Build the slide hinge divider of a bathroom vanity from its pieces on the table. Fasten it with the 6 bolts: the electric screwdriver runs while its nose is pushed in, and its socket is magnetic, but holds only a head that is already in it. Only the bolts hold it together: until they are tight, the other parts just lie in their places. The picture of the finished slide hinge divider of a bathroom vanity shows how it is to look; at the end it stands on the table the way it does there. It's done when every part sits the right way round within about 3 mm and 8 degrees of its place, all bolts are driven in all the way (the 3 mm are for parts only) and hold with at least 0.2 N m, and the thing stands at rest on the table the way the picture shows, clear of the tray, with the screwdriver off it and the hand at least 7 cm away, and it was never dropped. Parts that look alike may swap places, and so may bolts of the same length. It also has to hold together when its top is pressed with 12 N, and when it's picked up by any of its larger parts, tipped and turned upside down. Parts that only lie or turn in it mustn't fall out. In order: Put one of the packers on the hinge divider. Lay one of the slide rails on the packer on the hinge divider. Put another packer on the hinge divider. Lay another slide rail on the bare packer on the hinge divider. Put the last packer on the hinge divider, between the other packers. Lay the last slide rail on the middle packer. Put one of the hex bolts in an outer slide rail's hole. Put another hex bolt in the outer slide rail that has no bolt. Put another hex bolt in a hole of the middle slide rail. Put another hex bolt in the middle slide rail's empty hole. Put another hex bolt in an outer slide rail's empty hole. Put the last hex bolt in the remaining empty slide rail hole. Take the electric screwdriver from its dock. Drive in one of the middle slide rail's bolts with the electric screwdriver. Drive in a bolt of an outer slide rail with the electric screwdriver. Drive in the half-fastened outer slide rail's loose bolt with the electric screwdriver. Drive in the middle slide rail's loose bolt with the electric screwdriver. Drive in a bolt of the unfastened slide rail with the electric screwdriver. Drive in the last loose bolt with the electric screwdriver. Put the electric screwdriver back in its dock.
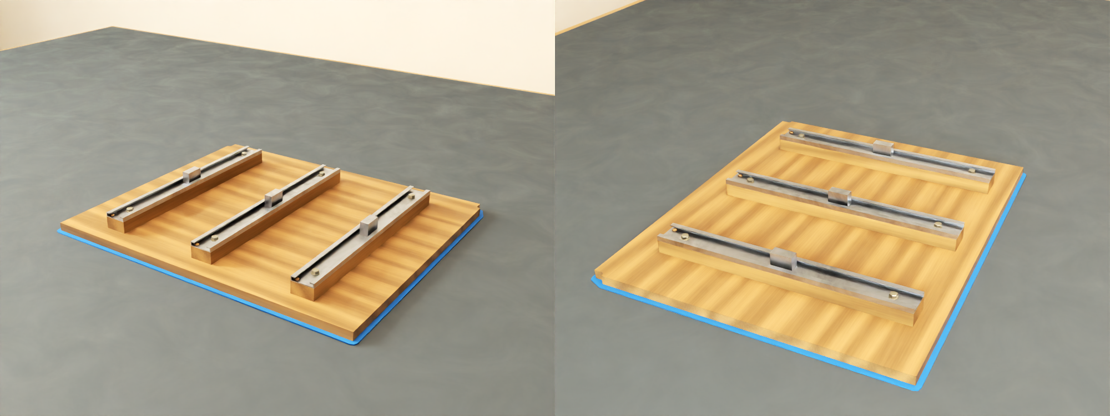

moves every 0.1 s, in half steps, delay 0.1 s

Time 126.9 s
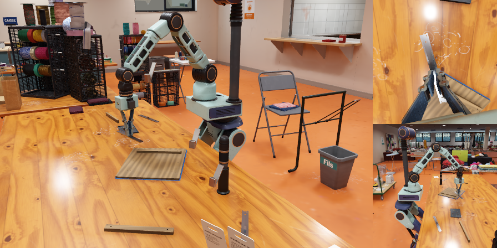C518 R429633626499600502573499568006e482505666

R566496467500464500500e519486505
R564498466500464498500
R561498468500464498500
R564498466499462498500
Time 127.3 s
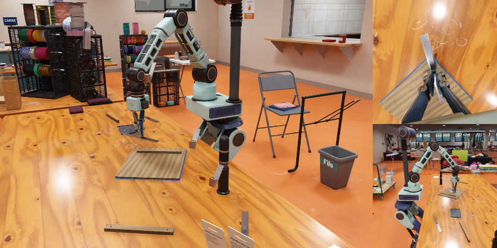C518 R443632619498600502552499585006e487502666

R563500468498462500500
R558504473500466500500
R553508476500470500500
R544512480500476500500
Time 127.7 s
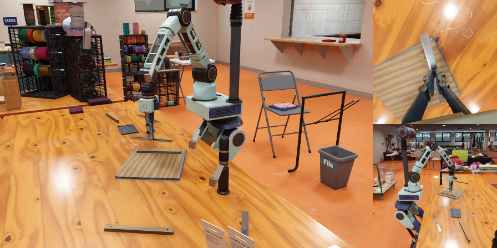C518 R457632612498600501526499596006e492501665

R535516484500482498500
R523524489500488498500
R510528494498494500500
R505526497498496500500
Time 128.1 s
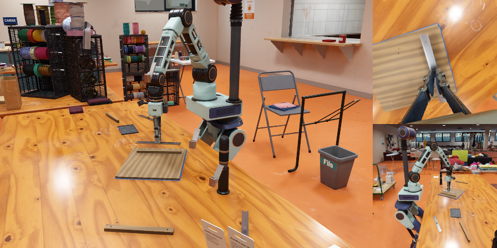C518 R464636608498600502512499599006e493502662

R502522500
R500516500
R498510500
hold
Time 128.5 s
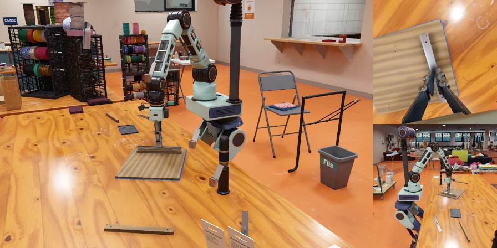C518 R465641608499600501510499599006e491504659

R500502498
hold
R500500500
hold
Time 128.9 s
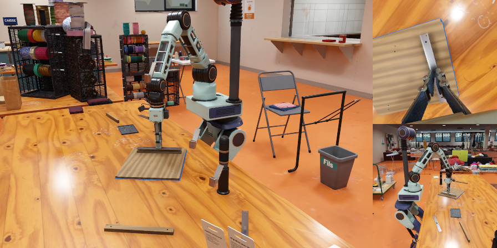C518 R465642608498600501510499599006e491505659

hold
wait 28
R500504502500500502500
R501506502
R501508502
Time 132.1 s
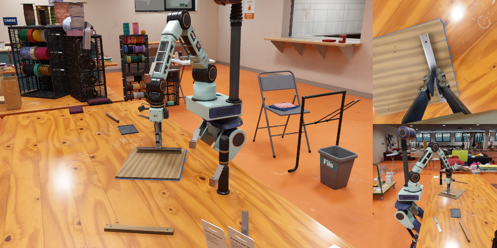C518 R465642608498600501510500599006e491505659

R500508500
R500508500
R500506500
hold
